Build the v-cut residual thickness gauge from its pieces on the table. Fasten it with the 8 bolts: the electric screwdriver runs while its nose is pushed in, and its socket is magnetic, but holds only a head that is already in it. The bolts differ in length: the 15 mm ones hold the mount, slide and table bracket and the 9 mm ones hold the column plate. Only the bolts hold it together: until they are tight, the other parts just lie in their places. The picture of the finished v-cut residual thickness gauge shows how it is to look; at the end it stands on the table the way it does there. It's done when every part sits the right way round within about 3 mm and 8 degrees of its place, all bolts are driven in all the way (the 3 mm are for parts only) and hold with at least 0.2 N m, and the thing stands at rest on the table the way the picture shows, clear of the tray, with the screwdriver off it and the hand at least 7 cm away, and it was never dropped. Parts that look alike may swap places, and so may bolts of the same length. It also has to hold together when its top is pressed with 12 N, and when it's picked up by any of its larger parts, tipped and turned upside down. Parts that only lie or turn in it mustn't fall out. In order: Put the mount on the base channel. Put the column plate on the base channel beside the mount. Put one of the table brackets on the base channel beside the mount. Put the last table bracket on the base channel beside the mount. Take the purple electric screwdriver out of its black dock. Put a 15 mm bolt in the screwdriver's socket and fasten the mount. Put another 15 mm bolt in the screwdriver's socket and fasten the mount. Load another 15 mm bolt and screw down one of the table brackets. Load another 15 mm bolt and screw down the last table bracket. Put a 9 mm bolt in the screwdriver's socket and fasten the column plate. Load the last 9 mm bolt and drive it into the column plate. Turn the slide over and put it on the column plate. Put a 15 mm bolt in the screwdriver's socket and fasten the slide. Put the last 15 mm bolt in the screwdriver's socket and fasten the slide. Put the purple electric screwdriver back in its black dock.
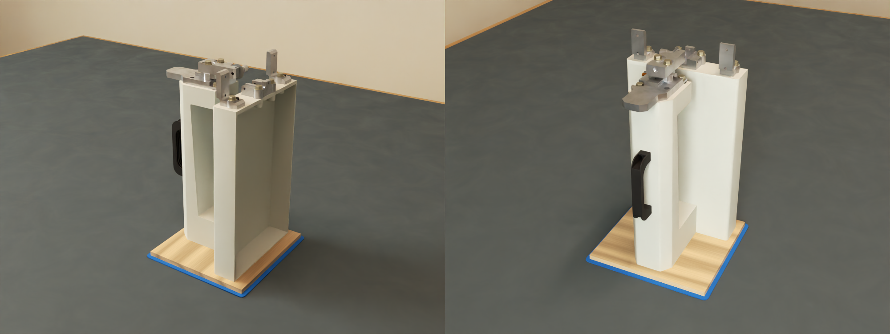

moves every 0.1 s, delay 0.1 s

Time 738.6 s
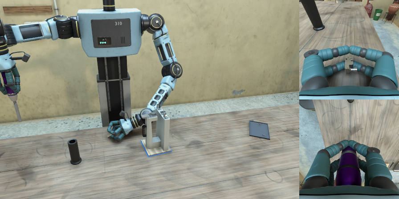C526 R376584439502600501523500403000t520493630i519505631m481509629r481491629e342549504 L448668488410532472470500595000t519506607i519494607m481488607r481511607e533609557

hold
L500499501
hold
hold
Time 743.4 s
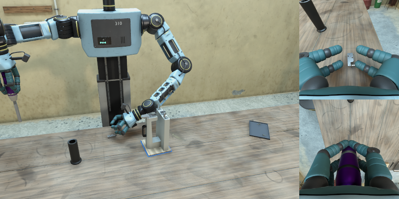C526 R376584439502600501523500403000t520493630i519505631m481509629r481491629e342549505 L454662490414543474477514596024t519520609i519480609m481480609r481520609e546600554

L500494501486509490500
L500493501486510489500
L499493500486510488500
L500494500486510488500
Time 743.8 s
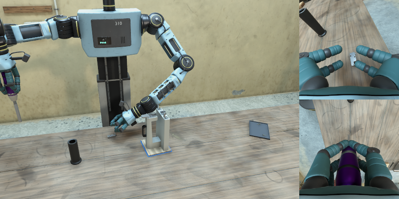C526 R376584439502600501523500403000t520493630i519505631m481509629r481491629e342549505 L454660490417550475490532594024t519520609i519480609m481480609r481520609e549596550

L499494500486511489500e505482480
L499493501486511489500
L500493501486512489500
L500493501487512489500
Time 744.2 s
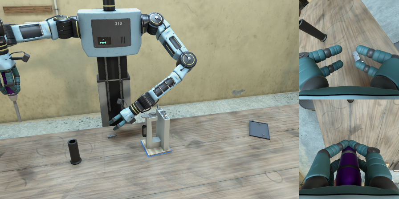C526 R376584439502600501523500403000t520493630i519505631m481509629r481491629e342549505 L454658489421556476505546589024t519520609i519480609m481480609r481520609e550591545

L499494501487512489500
L498494501487512489500
L498495501487513488500
L498494501488513488500
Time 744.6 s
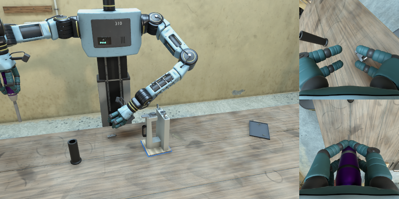C526 R376584439502600501523500403000t520493630i519505631m481509629r481491629e342549505 L453656489425562477523557579024t519520609i519480609m481480609r481520609e551586540

L497495500488513489500
L497496500489514489500
L497497500489514489500
L497498500489515489500
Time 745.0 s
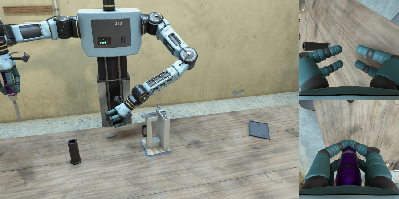C526 R376584439502600501523500403000t520493630i519505631m481509629r481491629e342549505 L452655488431569479543563564024t519520609i519480609m481480609r481520609e549584536

L497499501489515490500
L497500500489515490500
L497501500490515490500
L498501500490515489500
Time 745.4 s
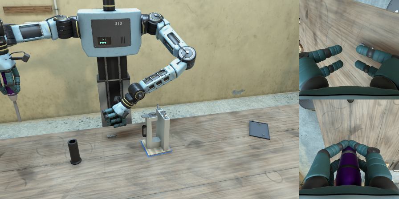C526 R376584439502600501523500403000t520493630i519505631m481509629r481491629e342549505 L451655488436575481561564547024t519520609i519480609m481480609r481520609e547582532

L498502500490515489500
L498503501490516490500
L498504501491516490500
L498504500492516490500
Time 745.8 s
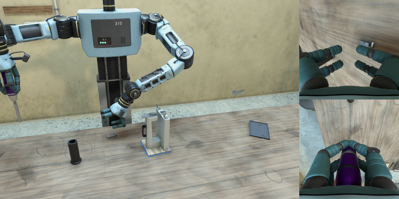C526 R376584439502600501523500403000t520493630i519505631m481509629r481491629e342549505 L450656488444581483577559524024t519520609i519480609m481480609r481520609e543579527

L499504500492517490500e486489485
L499504500492517490500
L499504501492517490500
L499505501492517490500
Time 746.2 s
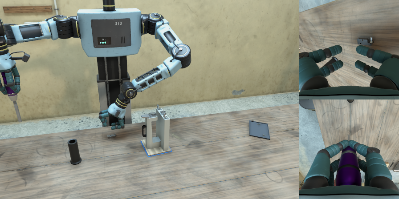C526 R376584439502600501523500403000t520493630i519505631m481509629r481491629e342549505 L450657487450585486586551505024t519520609i519480609m481480609r481520609e540576523

L499504501493517491500
L499504502494518491500
L499504501494518491500
L500504501494518491500
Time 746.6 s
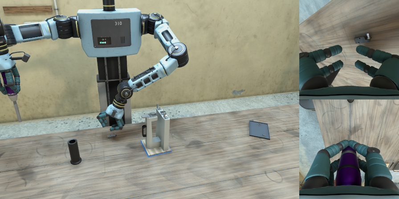C526 R376584439502600501523500403000t520493630i519505631m481509629r481491629e342549505 L449659487457589488590541482024t519520609i519480609m481480609r481520609e535574520

L500504501494518491500
L500504501495518491500
L500504501495518491500
L499504501496519491500
